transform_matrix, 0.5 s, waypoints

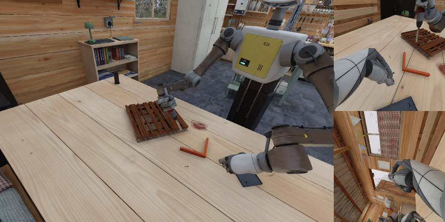R 734 58 294, -21 78 58, 97 24 3, 0, tips 25 82 121, 26 85 102, 6 45 77, -12 37 71. L 633 306 93, -34 -49 -80, -91 40 14, 0, tips 19 -45 122, 20 -57 123, 7 -48 69, -11 -46 61. Base. Camera 1104 475 605, -50 -65 -57, -83 55 9
right matrix: 0.119 0.970 -0.214 0.734 -0.573 0.243 0.783 0.058 0.811 0.030 0.585 0.294; gripper: 0.000; thumb: 0.025 0.082 0.121; index: 0.026 0.085 0.102; middle: 0.006 0.045 0.077; ring: -0.012 0.037 0.071
left matrix: -0.250 -0.906 -0.343 0.633 -0.777 0.399 -0.488 0.306 0.578 0.145 -0.803 0.093; gripper: 0.000; thumb: 0.019 -0.045 0.122; index: 0.020 -0.057 0.123; middle: 0.007 -0.048 0.069; ring: -0.011 -0.046 0.061
base: 0.000 0.000 0.000

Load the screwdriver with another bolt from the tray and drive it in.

right matrix: 0.265 0.964 -0.006 0.780 -0.684 0.192 0.704 0.079 0.680 -0.183 0.710 0.295; gripper: 0.001; thumb: 0.028 0.096 0.109; index: 0.025 0.078 0.100; middle: 0.005 0.046 0.074; ring: -0.013 0.040 0.067
left matrix: 0.049 -0.988 -0.143 0.648 -0.778 0.052 -0.626 0.303 0.626 0.142 -0.766 0.105; thumb: 0.020 -0.050 0.121; index: 0.021 -0.053 0.121
base: 0.000 0.000 0.001
